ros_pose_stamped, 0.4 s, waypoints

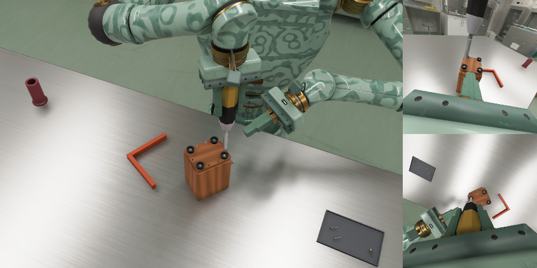R 499 -55 325, 13 5 -99, 39 -92 0, 33. L 438 -4 184, 55 -77 -31, -81 -58 -1, 0. Base. Camera 1066 -32 933, -62 -9 -78, -14 99 0
right_pose: {position: {x: 0.4992, y: -0.0546, z: 0.3248}, orientation: {x: -0.978, y: -0.199, z: -0.067, w: 0.013}}
right_gripper: {position: 0.0334}
left_pose: {position: {x: 0.4378, y: -0.0036, z: 0.1841}, orientation: {x: 0.718, y: -0.372, z: 0.523, w: 0.267}}
left_gripper: {position: 0.0000}
base: {forward: 0.0000, left: 0.0000, turn_left: 0.000}

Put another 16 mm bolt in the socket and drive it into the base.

right_pose: {position: {x: 0.4993, y: -0.0547, z: 0.3252}, orientation: {x: -0.978, y: -0.199, z: -0.067, w: 0.014}}
right_gripper: {position: 0.0000}
left_pose: {position: {x: 0.4573, y: 0.0686, z: 0.1733}, orientation: {x: 0.786, y: -0.396, z: 0.421, w: 0.221}}
base: {forward: 0.0000, left: -0.0002, turn_left: 0.000}
